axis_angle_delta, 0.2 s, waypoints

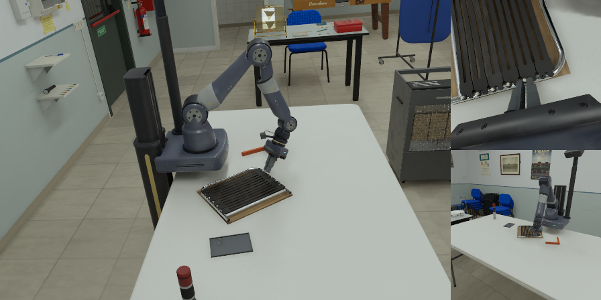R 356 -39 39, -43 -30 -85, -57 82 0, 6. Base. Camera 399 -1564 986, -13 87 -48, 99 9 -10

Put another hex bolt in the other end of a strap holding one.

position: 0.0 0.0 -0.1; gripper: 0.0
base: 0.0 0.0 0.0
